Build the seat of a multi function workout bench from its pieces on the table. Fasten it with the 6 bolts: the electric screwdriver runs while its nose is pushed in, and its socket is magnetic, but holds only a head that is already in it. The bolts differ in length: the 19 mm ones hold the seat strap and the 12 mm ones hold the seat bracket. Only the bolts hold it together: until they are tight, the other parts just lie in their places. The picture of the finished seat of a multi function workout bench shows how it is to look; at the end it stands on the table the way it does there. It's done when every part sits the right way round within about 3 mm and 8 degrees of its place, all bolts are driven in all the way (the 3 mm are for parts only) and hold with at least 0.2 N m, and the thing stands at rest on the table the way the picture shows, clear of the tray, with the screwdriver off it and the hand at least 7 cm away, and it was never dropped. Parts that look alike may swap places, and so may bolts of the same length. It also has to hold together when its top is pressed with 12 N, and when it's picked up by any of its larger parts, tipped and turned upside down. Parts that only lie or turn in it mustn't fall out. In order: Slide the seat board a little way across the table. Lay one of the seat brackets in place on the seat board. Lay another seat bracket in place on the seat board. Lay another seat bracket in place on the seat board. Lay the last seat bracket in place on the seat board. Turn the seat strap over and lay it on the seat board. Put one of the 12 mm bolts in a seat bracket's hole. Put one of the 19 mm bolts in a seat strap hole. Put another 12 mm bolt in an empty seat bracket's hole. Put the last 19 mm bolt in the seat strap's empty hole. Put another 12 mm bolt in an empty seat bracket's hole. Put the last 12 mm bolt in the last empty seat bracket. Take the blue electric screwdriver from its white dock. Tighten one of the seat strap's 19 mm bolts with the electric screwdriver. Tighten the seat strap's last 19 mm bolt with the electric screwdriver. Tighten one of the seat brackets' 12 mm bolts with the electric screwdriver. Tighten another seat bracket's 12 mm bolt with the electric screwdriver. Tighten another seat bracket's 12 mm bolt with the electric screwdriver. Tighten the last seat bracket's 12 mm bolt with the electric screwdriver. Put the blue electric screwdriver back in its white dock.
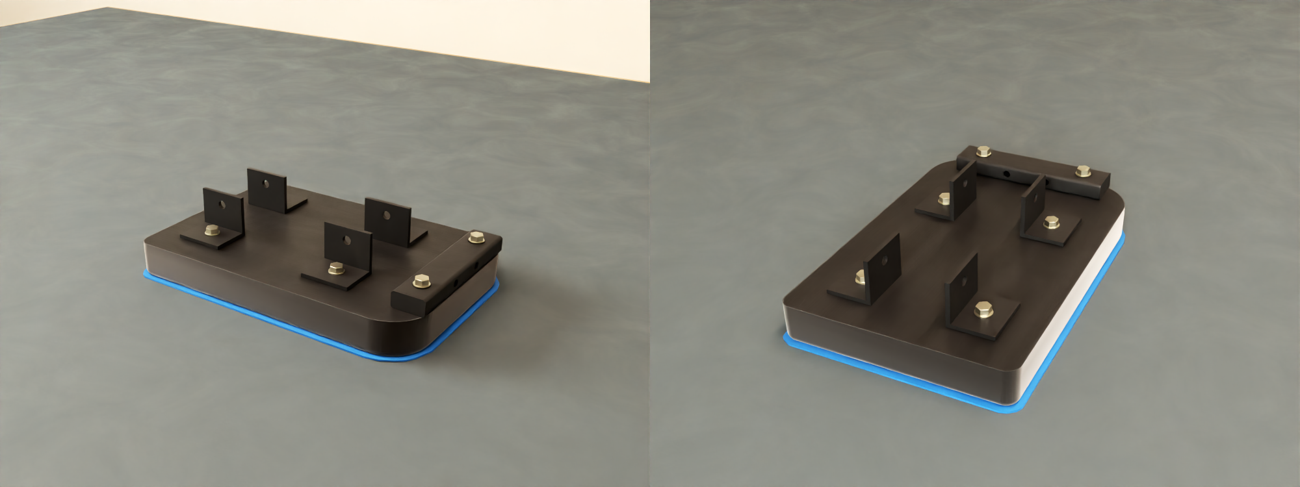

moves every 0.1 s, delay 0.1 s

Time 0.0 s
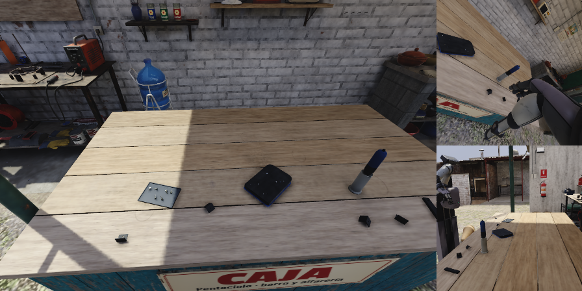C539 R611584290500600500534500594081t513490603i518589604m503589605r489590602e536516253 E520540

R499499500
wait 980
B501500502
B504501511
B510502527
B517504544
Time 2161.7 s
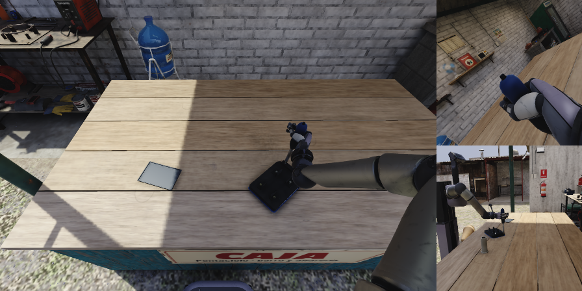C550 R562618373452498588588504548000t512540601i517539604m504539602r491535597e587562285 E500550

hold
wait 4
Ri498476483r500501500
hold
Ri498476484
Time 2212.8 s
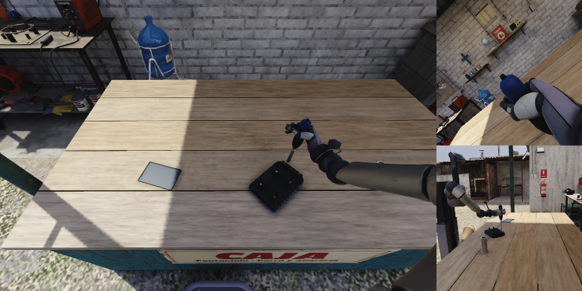C550 R557612363413499549549506587000t512540601i517538603m504539602r491536597e596559273 E500550

R502506494
R501506497
R500506499t513524486
R499505499r500501500
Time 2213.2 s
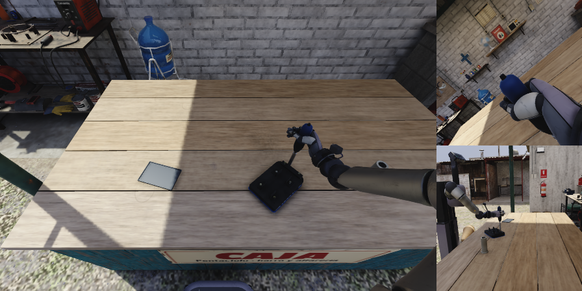C550 R558614362413499549549506587000t512540601i517538603m504539602r491536597e597560273 E500550

R499503499
R499502499t513523486i498477484r499505503
hold
hold
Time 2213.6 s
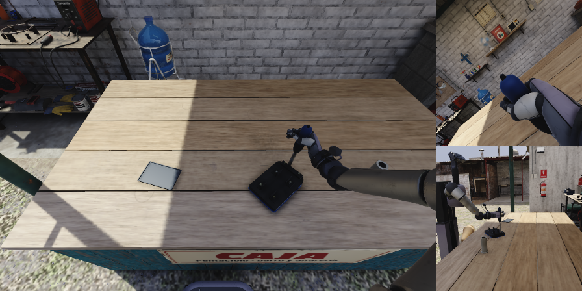C550 R558615362413499549549506587000t512540601i517538603m504539602r490540599e596561274 E500550

Rr500500501
hold
Rr500499500
Rr500499500
Rr500499500
hold
Rr500499499
Rr500499499
hold
hold
hold
hold
hold
hold
hold
hold
hold
hold
hold
hold
hold
Rt512523487
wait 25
R499499499
R499500499
R499501499
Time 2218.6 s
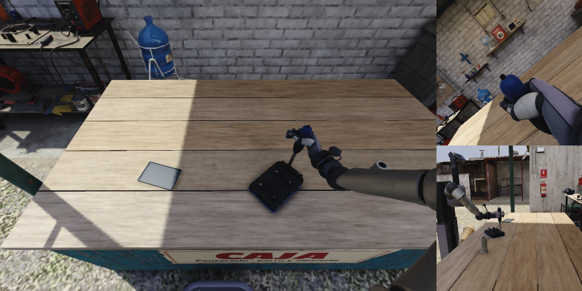C550 R558616362413499549549506587000t512540601i517538603m504539602r490539599e596561274 E500550

hold
R499500499
hold
R498500499
hold
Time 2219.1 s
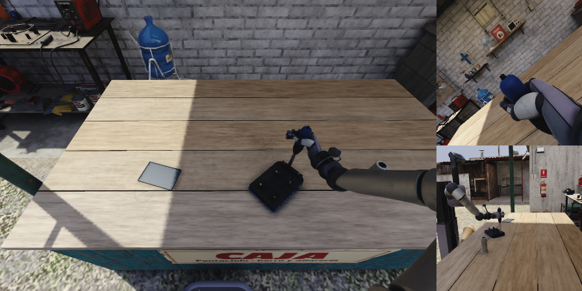C550 R558616362413499549549506587000t512540601i517538603m504539602r490539599e596561274 E500550

hold
R499499499
hold
R499500499
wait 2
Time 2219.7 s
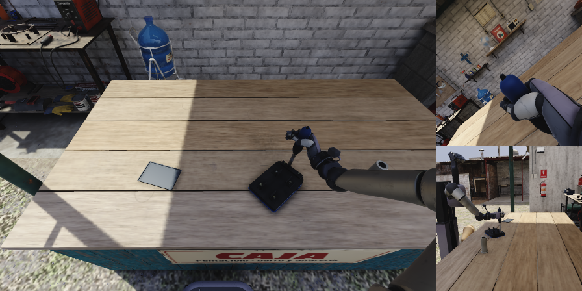C550 R558617362413499549549506587000t512540601i517538603m504539602r490539599e596561274 E500550

R499500499
hold
hold
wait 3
Rr500499500
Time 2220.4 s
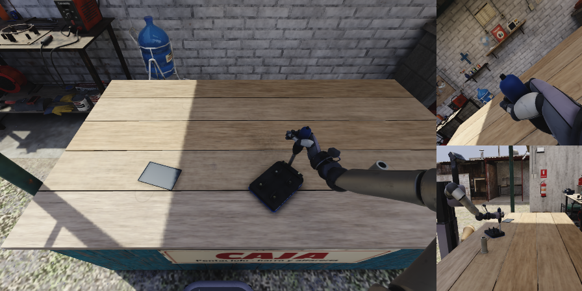C550 R558617362413499549549506587000t512540601i517538603m504539602r490538600e596561275 E500550

hold
hold
Rr500499499
Rr500498499
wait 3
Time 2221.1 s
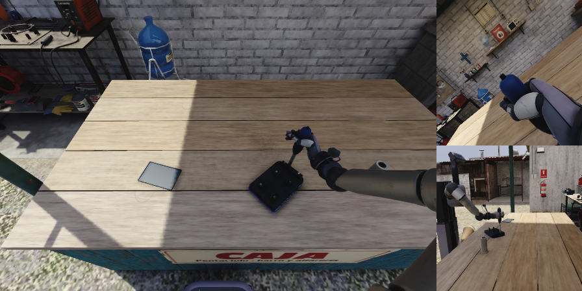C550 R558617362413499549549506587000t512540601i517538603m504539602r490537599e596561275 E500550

hold
Rr501499500
hold
hold
Rr500499499
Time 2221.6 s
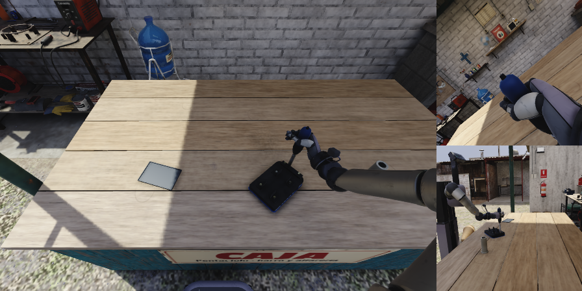C550 R558617362413499549549506587000t512540601i517538603m504539602r491537599e596561275 E500550

hold
hold
hold
hold
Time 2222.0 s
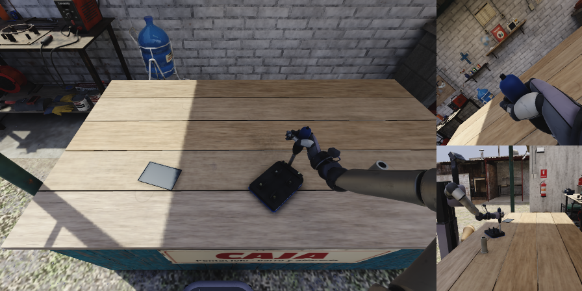C550 R558617362413499549549506587000t512540601i517538603m504539602r491536598e596561275 E500550

hold
hold
hold
Rr500499499
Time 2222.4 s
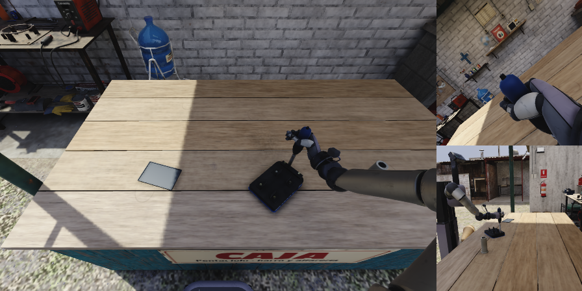C550 R558617362413499549549506587000t512540601i517538603m504539602r491536598e596561275 E500550

hold
hold
hold
hold
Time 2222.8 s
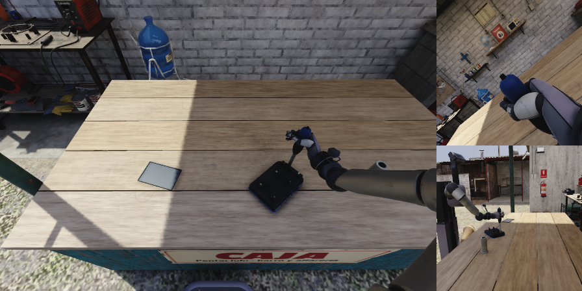C550 R558617362413499549549506587000t512540601i517538603m504539602r491535597e596561275 E500550

hold
hold
hold
hold
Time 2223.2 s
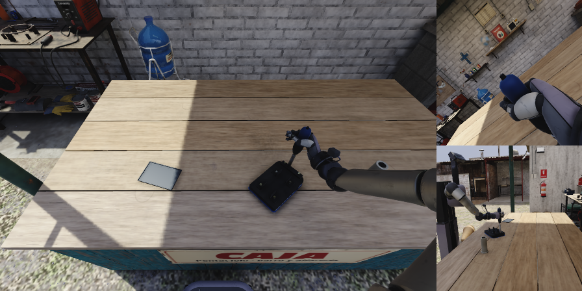C550 R558617362413499549549506587000t512540601i517538603m504539602r491535597e596561275 E500550

hold
hold
hold
hold
hold
hold
hold
hold
hold
hold
Rr500499499
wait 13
